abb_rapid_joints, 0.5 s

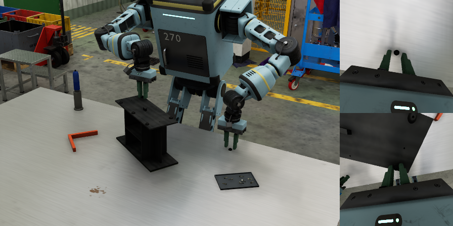R joints 93 6 -79 79 75 -96 71, 487 26 204, 0 0 -100, 0 -100 0, 16. L joints 89 67 -108 101 75 -58 40, 396 408 23, -1 0 -100, 1 -100 0, 28. Torso joints 478. Base. Camera 1991 1031 966, -78 -45 -42, -50 86 1
T_ROB_R: MoveAbsJ [93.0,5.6,-79.4,78.7,74.9,-96.1,71.1], vmax, fine, tool0;
T_ROB_R: g_MoveTo 16.0;
T_ROB_L: MoveAbsJ [88.8,66.9,-108.4,100.6,74.8,-57.7,39.6], vmax, fine, tool0;
T_ROB_L: g_MoveTo 27.9;
Set_torso [478.4];
Set_base [0.0,0.0,0.0];

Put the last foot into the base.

T_ROB_R: MoveAbsJ [92.9,5.5,-79.5,78.7,74.8,-96.0,71.2], vmax, fine, tool0;
T_ROB_R: g_MoveTo 13.2;
T_ROB_L: MoveAbsJ [88.5,66.7,-108.5,100.3,74.7,-57.4,39.6], vmax, fine, tool0;
Set_base [0.1,0.0,0.0];
